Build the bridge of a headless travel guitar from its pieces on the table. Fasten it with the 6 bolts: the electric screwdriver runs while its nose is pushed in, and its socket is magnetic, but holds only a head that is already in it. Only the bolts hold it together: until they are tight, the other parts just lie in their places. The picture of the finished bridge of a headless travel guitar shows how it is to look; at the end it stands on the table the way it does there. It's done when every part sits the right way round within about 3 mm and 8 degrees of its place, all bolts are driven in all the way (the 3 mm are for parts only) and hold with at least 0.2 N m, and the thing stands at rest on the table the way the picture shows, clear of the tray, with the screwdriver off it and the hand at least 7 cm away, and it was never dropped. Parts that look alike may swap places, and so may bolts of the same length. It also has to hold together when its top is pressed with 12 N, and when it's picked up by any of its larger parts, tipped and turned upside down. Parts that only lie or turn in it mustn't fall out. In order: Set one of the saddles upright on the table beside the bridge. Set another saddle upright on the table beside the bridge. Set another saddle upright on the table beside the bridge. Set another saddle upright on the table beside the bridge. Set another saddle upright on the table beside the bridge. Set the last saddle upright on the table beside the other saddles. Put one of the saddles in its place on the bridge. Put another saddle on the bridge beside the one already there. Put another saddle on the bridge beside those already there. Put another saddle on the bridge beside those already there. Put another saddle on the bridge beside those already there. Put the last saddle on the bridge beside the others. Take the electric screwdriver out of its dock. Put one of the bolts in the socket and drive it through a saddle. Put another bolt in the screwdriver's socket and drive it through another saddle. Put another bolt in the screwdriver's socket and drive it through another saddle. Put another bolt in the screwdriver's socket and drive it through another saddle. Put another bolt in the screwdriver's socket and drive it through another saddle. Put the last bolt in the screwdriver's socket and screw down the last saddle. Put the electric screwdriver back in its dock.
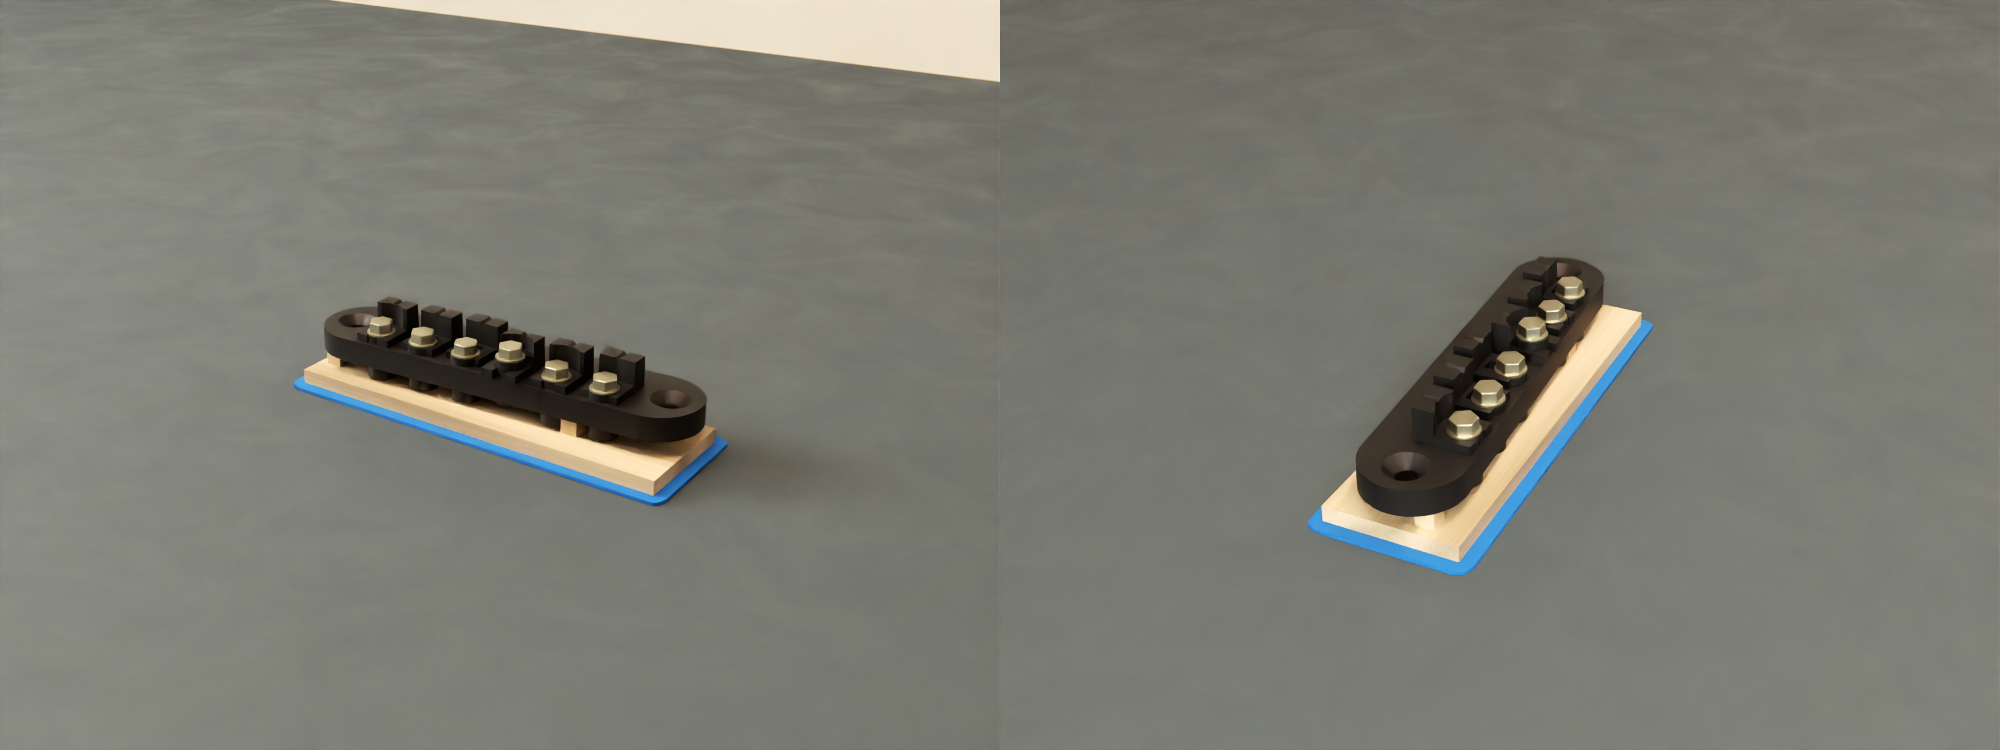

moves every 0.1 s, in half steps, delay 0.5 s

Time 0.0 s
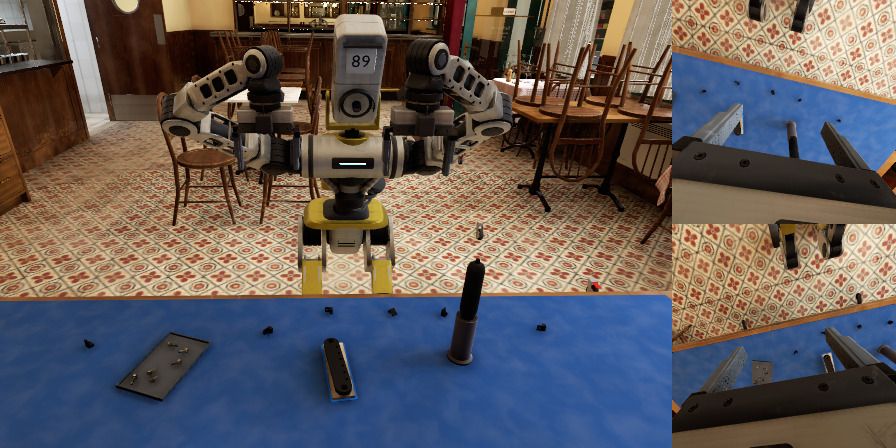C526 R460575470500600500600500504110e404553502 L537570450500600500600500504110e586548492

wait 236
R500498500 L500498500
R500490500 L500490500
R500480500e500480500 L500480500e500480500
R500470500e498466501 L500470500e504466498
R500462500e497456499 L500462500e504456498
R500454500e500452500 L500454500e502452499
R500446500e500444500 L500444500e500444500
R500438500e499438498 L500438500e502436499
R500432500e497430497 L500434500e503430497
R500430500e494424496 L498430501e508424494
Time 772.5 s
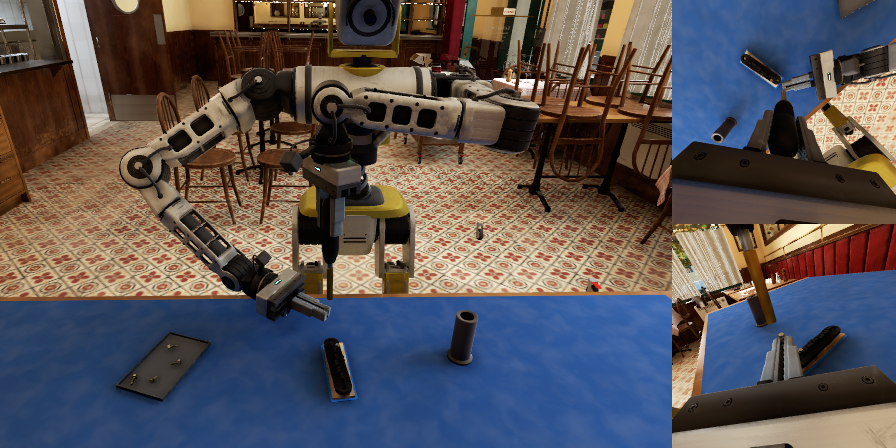C526 R494629412588512454453501412004e397573458 L495584413499600500446500584031e566537420

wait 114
L497502499
L494508496
L491514495
L491514495
L495510498
L497506499
L500504500
L500506500
L500506500
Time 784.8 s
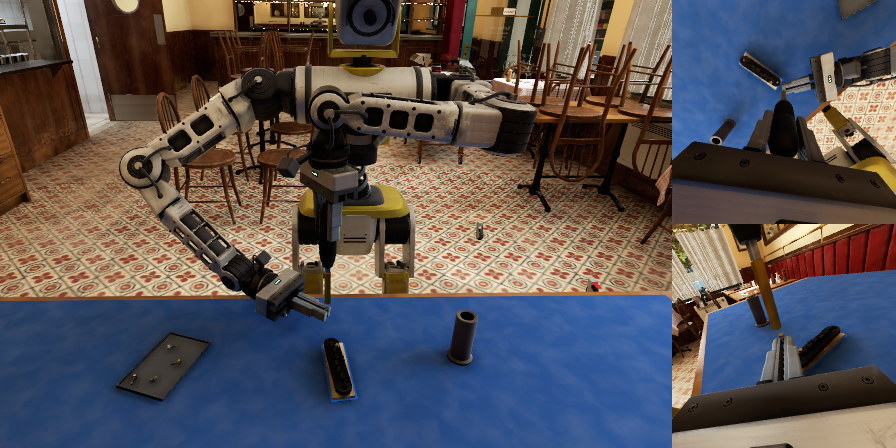C526 R494629412588512454453501412004e397573458 L494586412500600500446500584031e565538420

L500506500
L500506500
L500508500
L500508500
R502496499499500498509 L500508500
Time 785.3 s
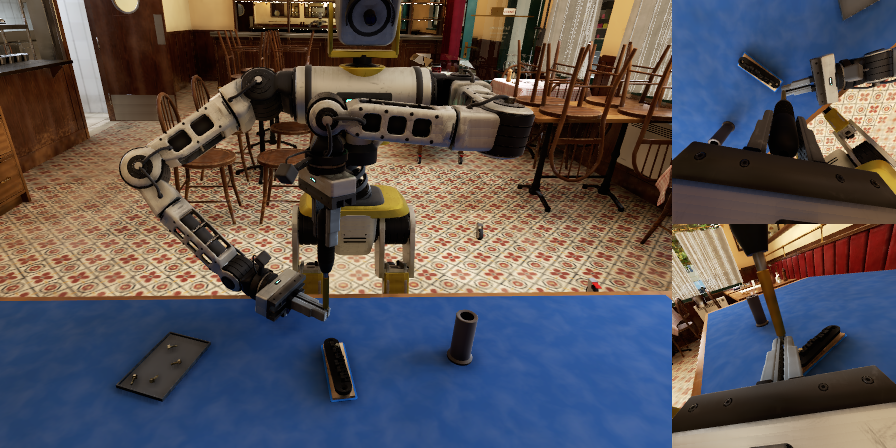C526 R494629412588512454453501412004e397573458 L493588412499600500446500584031e565540420

L500508500
L500508500
hold
hold
hold
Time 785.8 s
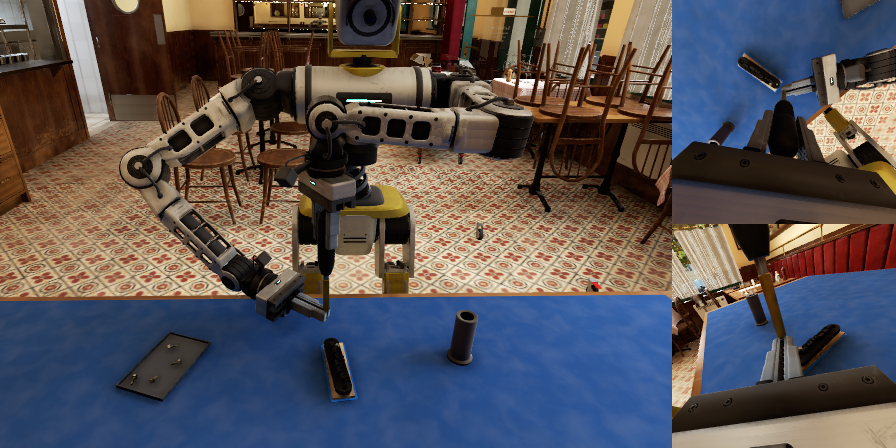C526 R494630412588513454453501412004e397573459 L493589412500600500446500584031e564540420

hold
hold
hold
hold
hold
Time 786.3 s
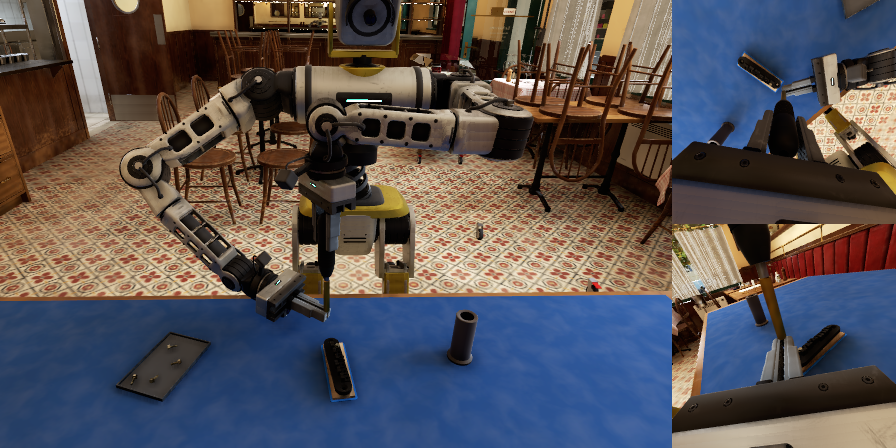C526 R494630412588513454453501412004e398574458 L493590412500600500446500584031e564541420

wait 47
R501496502500500500515
R501496502500500500505
R500498500
hold
L500502500
hold
hold
hold
L499496498
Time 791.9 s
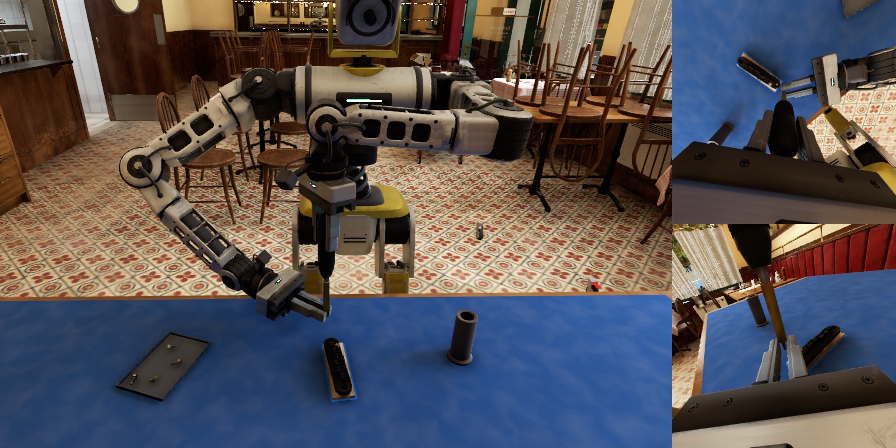C526 R495629412588513454453501412011e397573459 L493591412500600500446500584031e565541420

L499494498
L503490497
L508490494
L513492490
R498506501501500502500 L518498481
R496508502503500505496 L521508468
R494512501504500509509 L520516458
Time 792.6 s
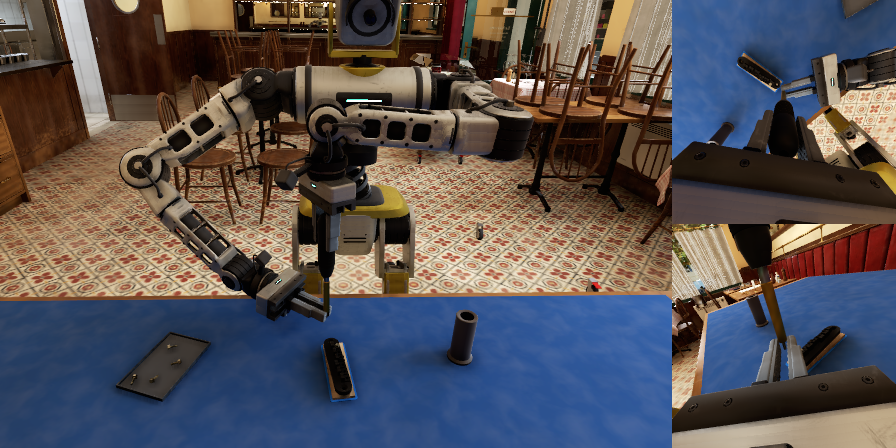C526 R495629412588512454453501412011e397573459 L493590412500600500446500584031e565541420

R491516495506500513500 L518520457
R490520493510500517500 L514522463
R490522493511500519497 L509524472
R489522494509500520500 L503522483
R489522494510500522507 L501520493
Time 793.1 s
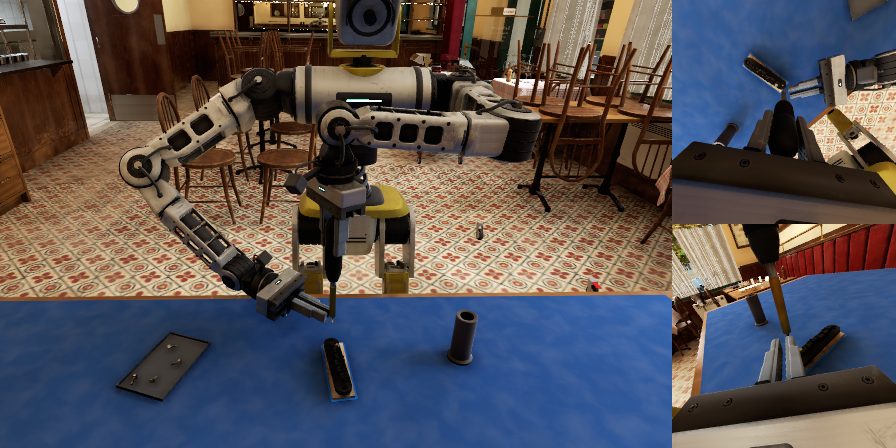C526 R494630412587515454453501412002e397573458 L497591406499600500446499584031e568541420

R488520492511500519500 L500518500
R490518492510500517500 L499512503
R492512493507500515500 L498506501
R495508498505500511500 L500500500
R496504500
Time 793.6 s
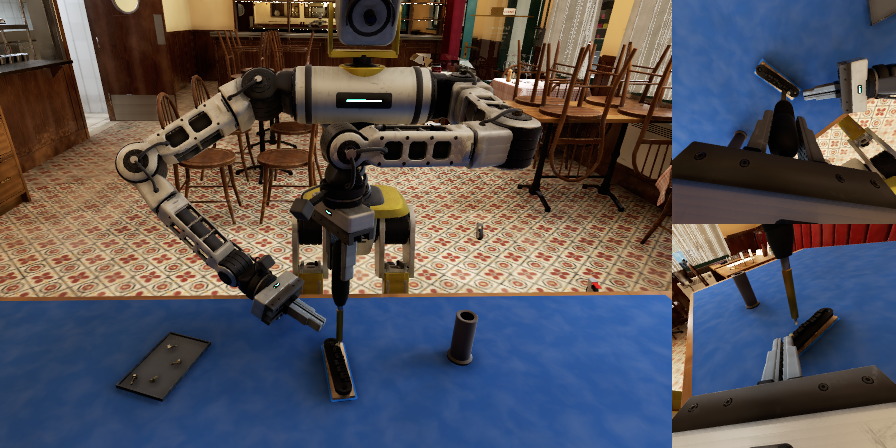C526 R492635410584533456453500412002e396571459 L500597399499600500446500584031e569544420

R498502501
L500498500
hold
hold
hold
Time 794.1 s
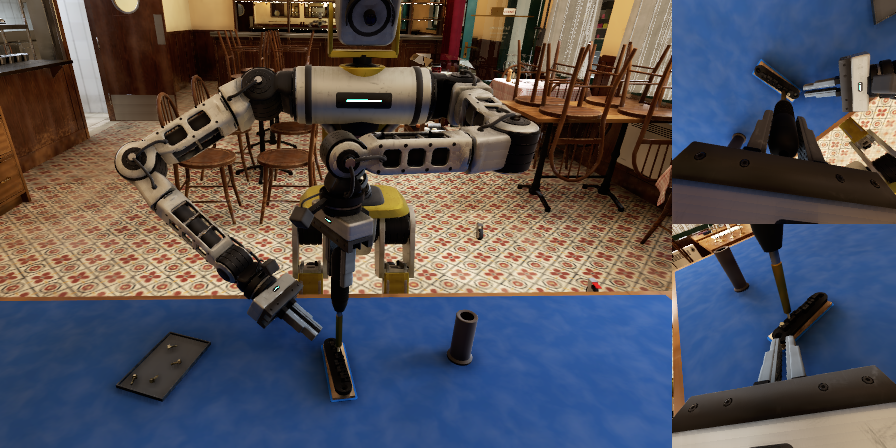C526 R490639409578547459453501412008e395571460 L499600399499600500446500584031e569546420

hold
hold
hold
hold
hold
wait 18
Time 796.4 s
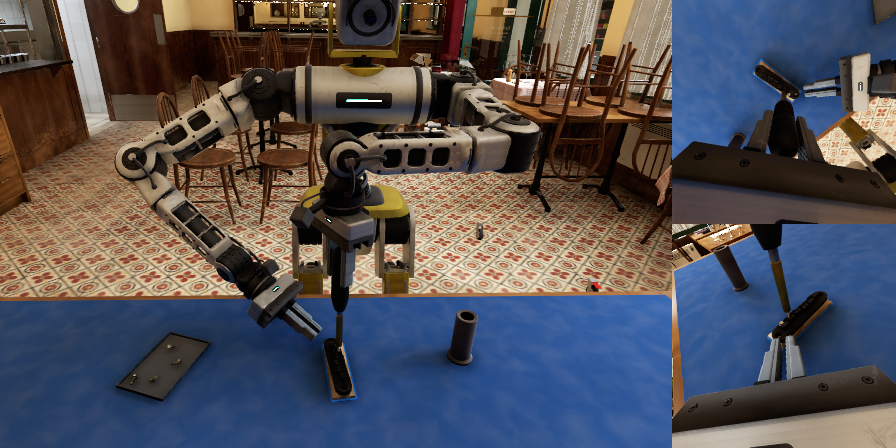C526 R489639409578547459453500412008e395571460 L500600399499600500446500584031e569546420

hold
hold
hold
hold
hold
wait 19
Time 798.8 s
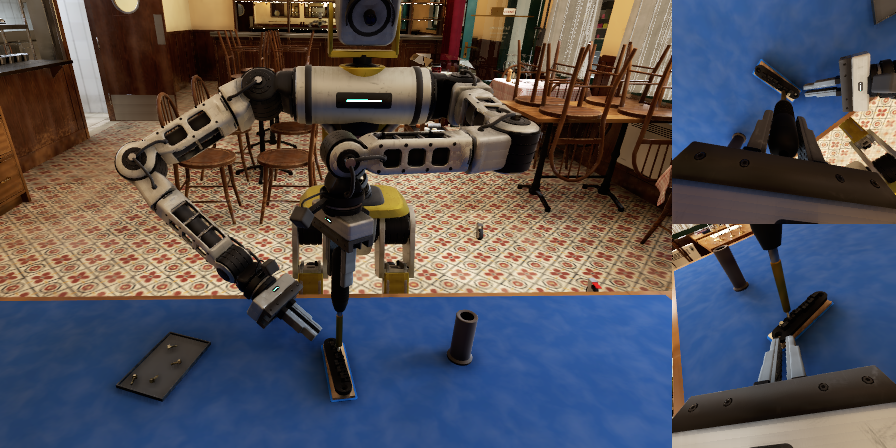C526 R489639409578547459453500412008e395571460 L500600399499600500446500584031e569546420

hold
hold
hold
hold
hold
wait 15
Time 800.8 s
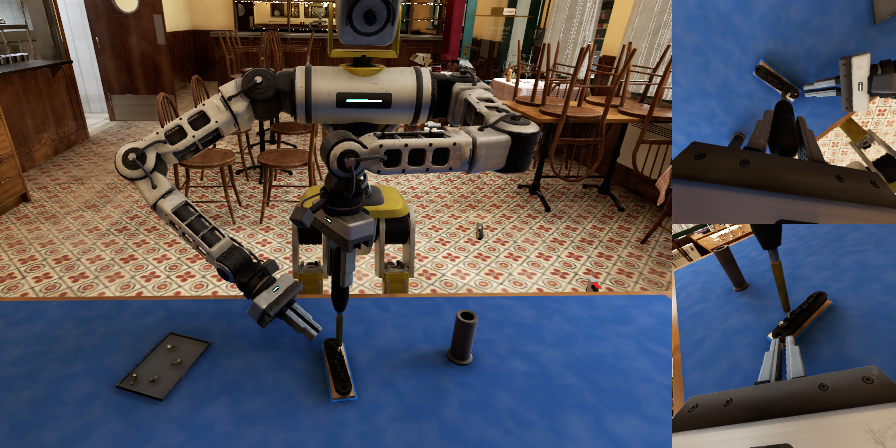C526 R489639409578547459453500412008e395571460 L500600399499600500446500584031e569546420

hold
hold
hold
hold
hold
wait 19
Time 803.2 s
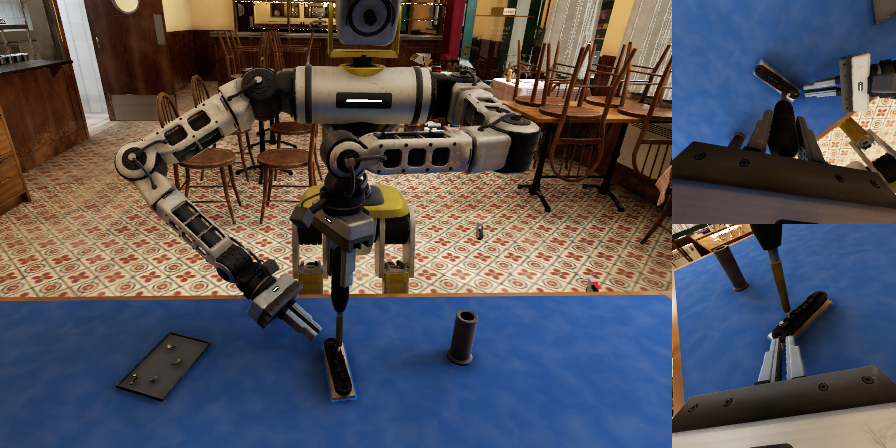C526 R489639409578547459453500412008e395571460 L500600399499600500446500584031e569546420

hold
hold
hold
hold
hold
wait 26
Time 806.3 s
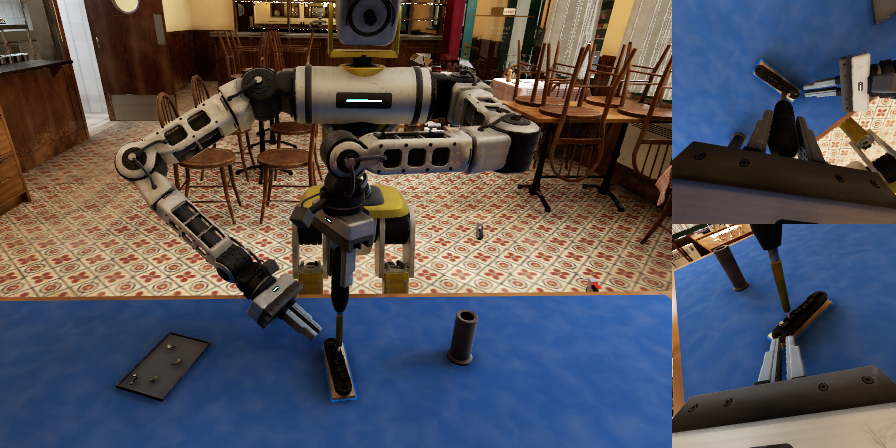C526 R489639409578547459453500412008e395571460 L500600399499600500446500584031e569546420

hold
hold
hold
hold
hold
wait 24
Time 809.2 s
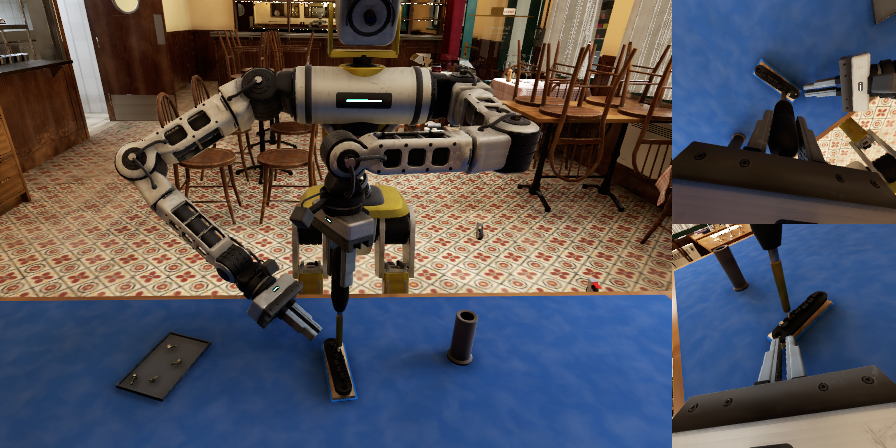C526 R489639409578547459453500412008e395571460 L500600399499600500446500584031e569546420

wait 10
L501500502
L501502502
L500502500
L499502498
L500502500
L500502500
L500504500
L500502500
L501502502
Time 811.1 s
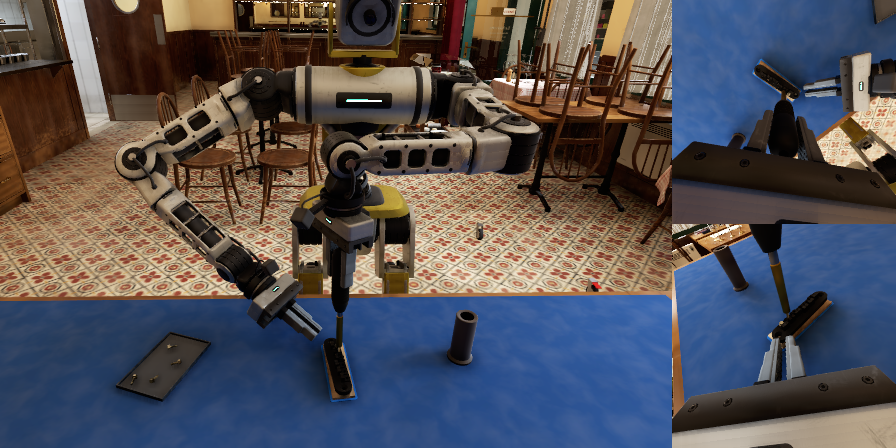C526 R489639409578547459453500412008e395571460 L500600399499600500446500584031e569546420

L501502502
L500502500
L500502500
L499502503
L499502503
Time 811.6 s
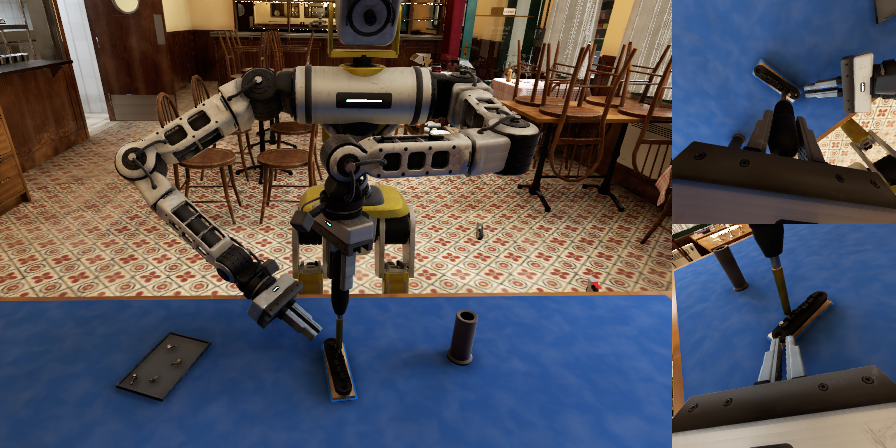C526 R489639409578547459453500412008e395571460 L500602399499600500446500584031e569547420

hold
L500500500
L500502500
hold
L500498500
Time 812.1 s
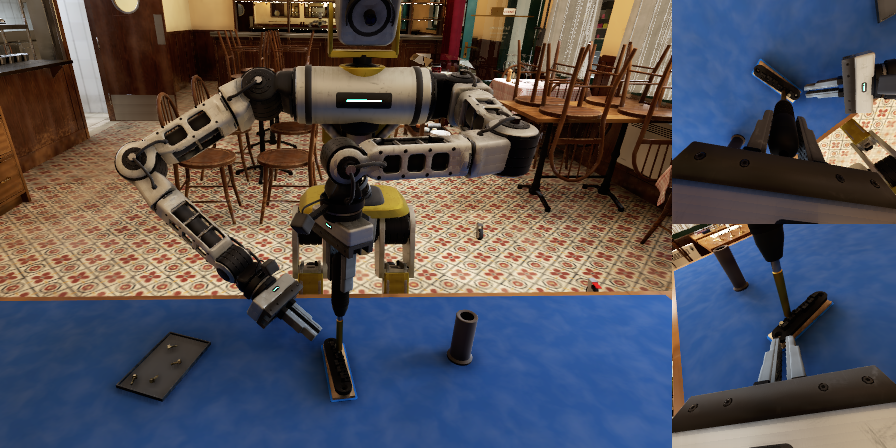C526 R489639409578547459453500412008e395571460 L500603399499600500446500584031e569547420

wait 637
R500500500500500500497
R500496500 L501502502
R502492499 L501506502
R503486497 L501508502
R505482496 L500512500
R513486494
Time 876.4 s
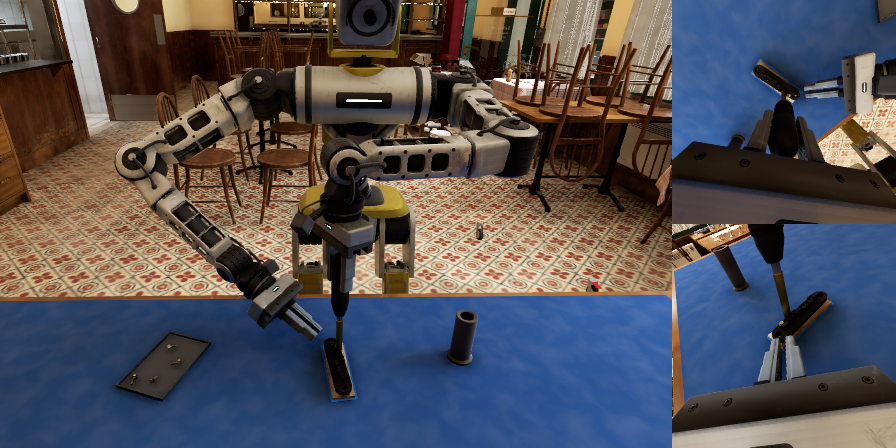C526 R489639409578547459453500412008e395571460 L500603399499600500446500584031e569547420

R518492492
R522496490 L500508500
R523498487
R521500488 L502510499
R519500489
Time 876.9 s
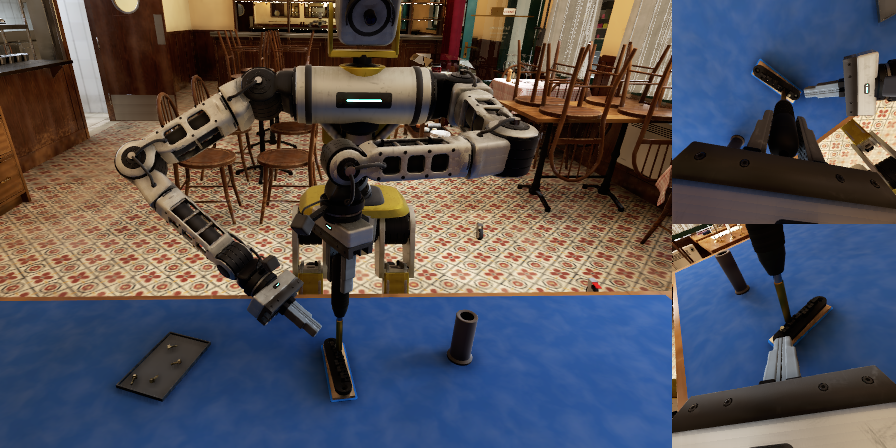C526 R490636408578547459453500412000e395571461 L500603399499600500446500584031e569548420

R515504493
R506508495 L500508500
R501508497 L500510500
R499506498
R498506501
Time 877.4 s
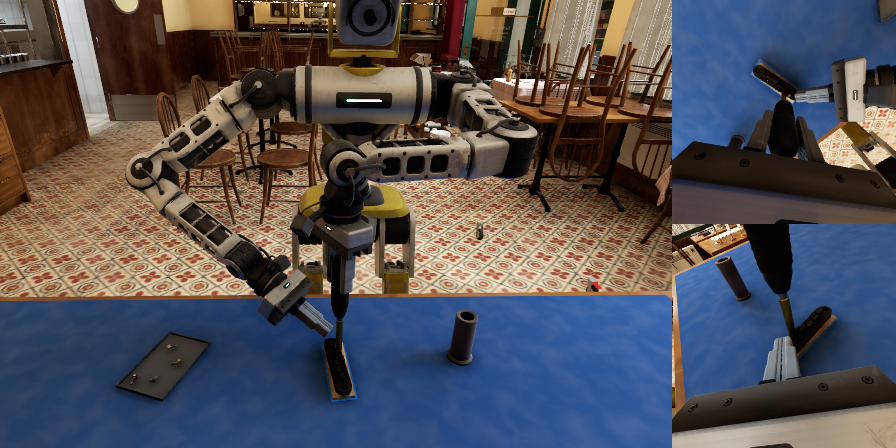C526 R496635405578547459453500412000e398579464 L500604399500600500446500584031e569548420

R500504500
R499504498
hold
R500502500
L500510500
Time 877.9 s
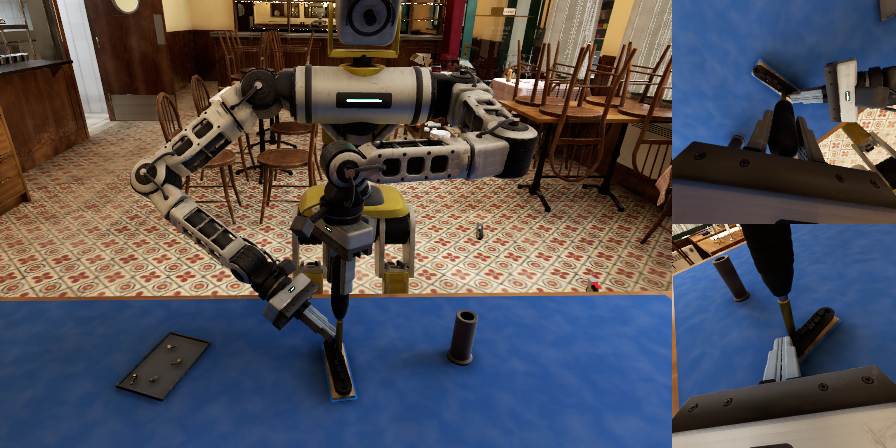C526 R498636404578547459453500412000e400581464 L499604399500600500446500584031e569548420

hold
hold
L500510500
hold
hold
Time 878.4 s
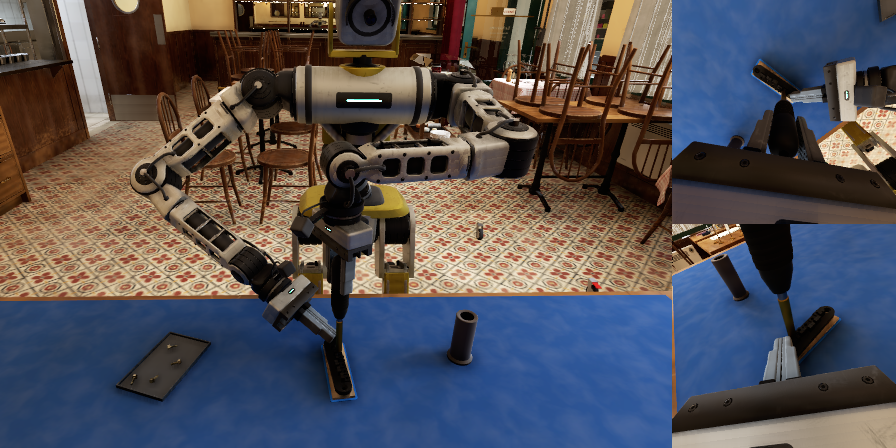C526 R498637404578546458453500412000e400581463 L500604399500600500446500584031e569548420

L502510499
R499502498
L500510500
L500510500
hold
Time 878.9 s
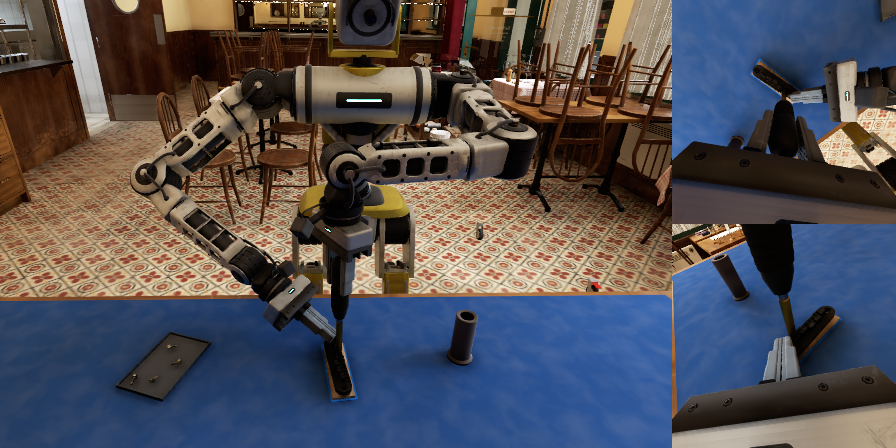C526 R498637405578546458453500412000e400581463 L499604399500600500446500584031e568548420

hold
L500510500
hold
hold
hold
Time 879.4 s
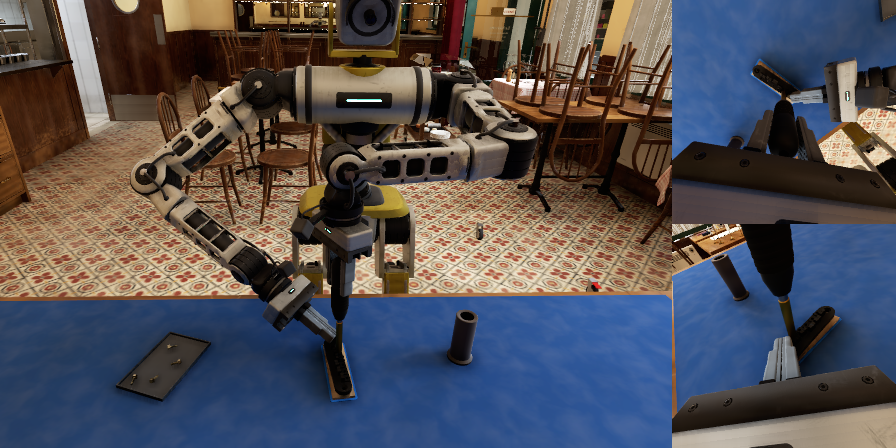C526 R498637404578546458453500412000e400581463 L499605399500600500446500584031e568548420

L502510499
hold
L500510500
hold
hold
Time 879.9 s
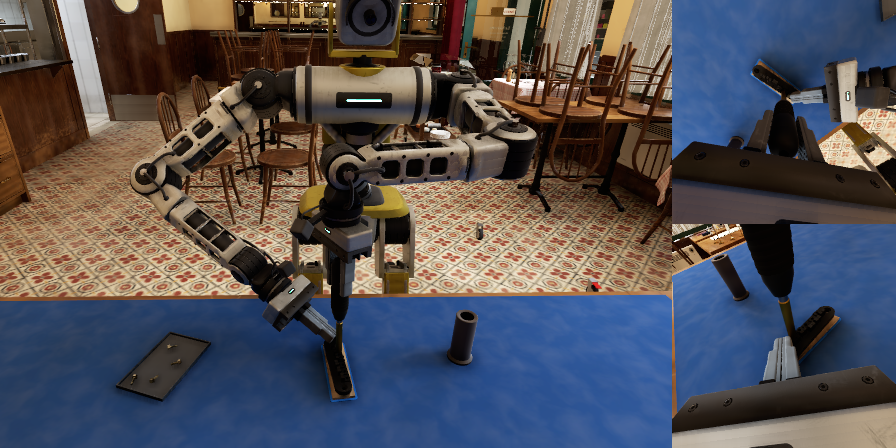C526 R498637404578546458453500412000e400581463 L499605399500600500446500584031e568549420

hold
hold
hold
hold
hold
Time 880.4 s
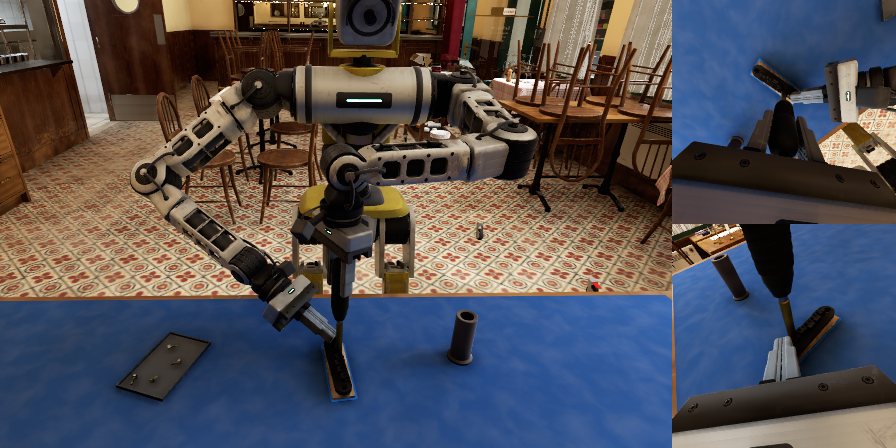C526 R498637404578546458453500412000e400581463 L500605399500600500446500584031e569549420

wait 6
L500508500
L500504500
L500500500
L502496499
L502490499
L500484500
L500478500
L498482501
L500490500
L500494500
hold
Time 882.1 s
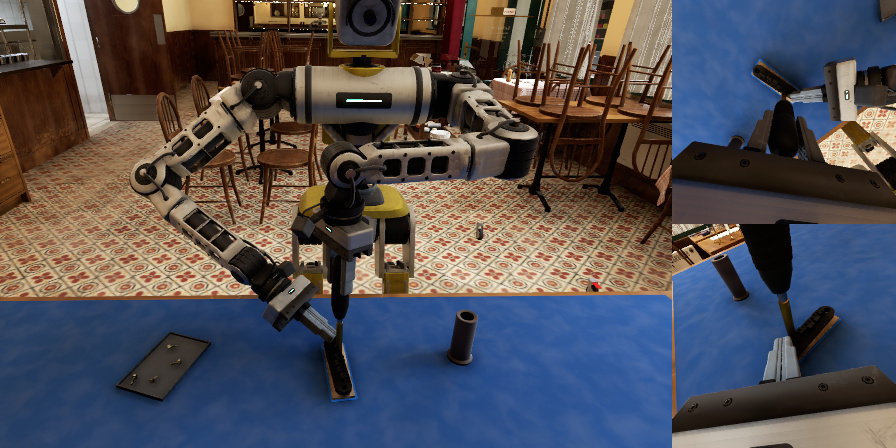C526 R498637404578546458453500412000e400581463 L500604399499600500446500584031e569548420

hold
hold
hold
hold
hold
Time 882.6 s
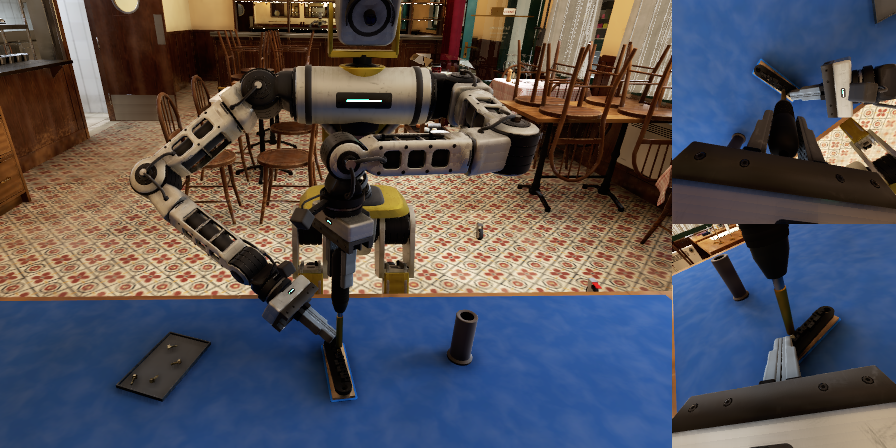C526 R498637404578546458453500412000e400581463 L500600399499600500446500584031e569546420

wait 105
R498500501 L500496500
R495496503 L500490500
R490490507 L500480500
R484480509 L497470499
R474476510503500505500 L497464499
R463476506506498513500 L498464501
R452480500513496523513 L498462501
R439484493519492536500 L498460501
R429492489520490544500 L497464508
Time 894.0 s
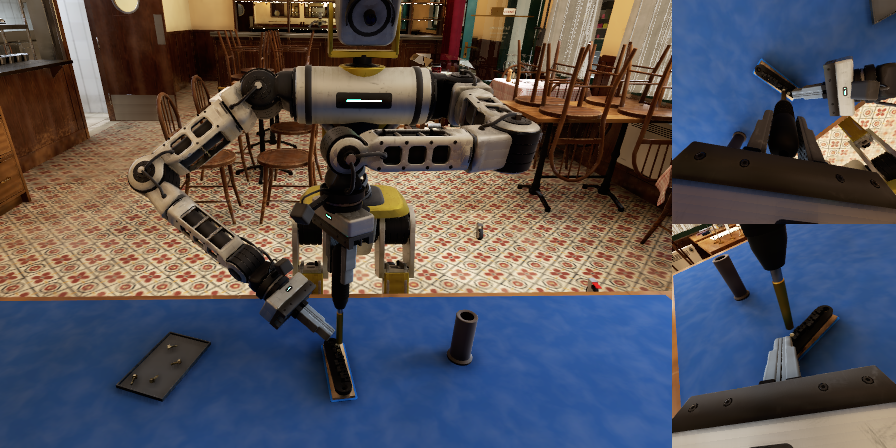C526 R496636405578547459453501412000e399580464 L500598399499600500446500584031e569546420

R419496487520486548500 L494470520
R412498485521484550500 L490480531
R404500482519480551500 L486488537
R399504481515472548500 L488492536
R396508480513466547500 L490494527e497492499
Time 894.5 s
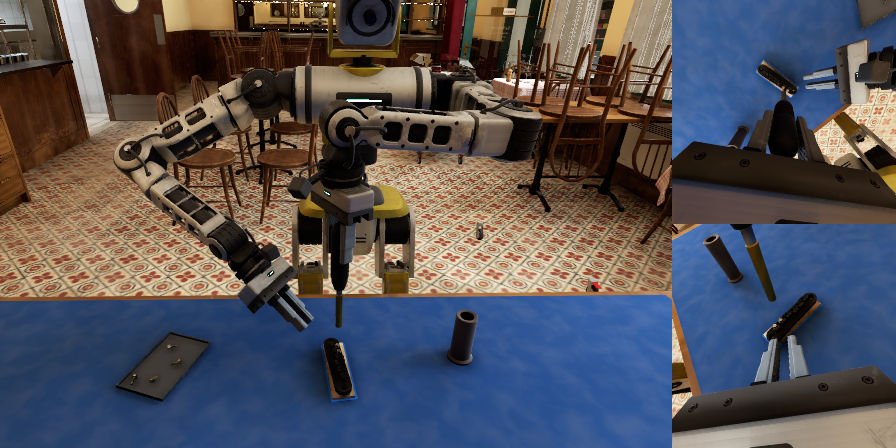C526 R483630405567566468457500410013e393570465 L499588399499600500446500584031e568541420

R393514479509462544500 L494496516
R392518477505458540500
R393522479502454532500
R396526480499452527500
R408528483498456519500
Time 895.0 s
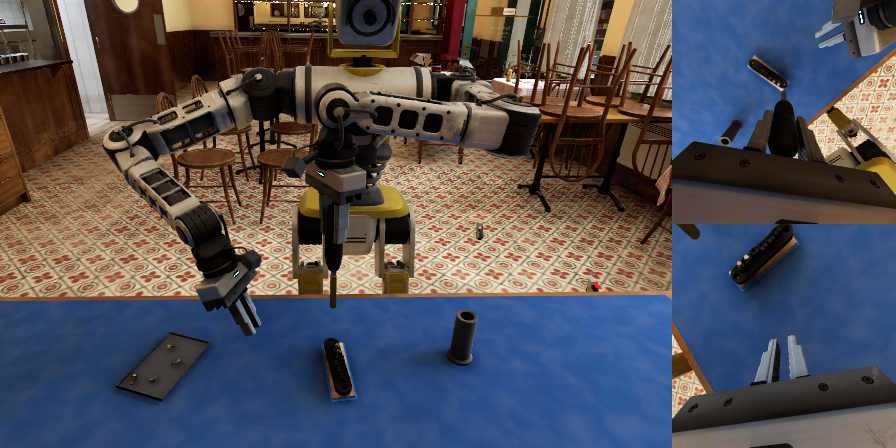C526 R457630401534593490476499403013e392562459 L496584408499600500446500584031e567539420

R430528486497464512500
R455524492499474507500
R479518497500486504500
R493510499
hold
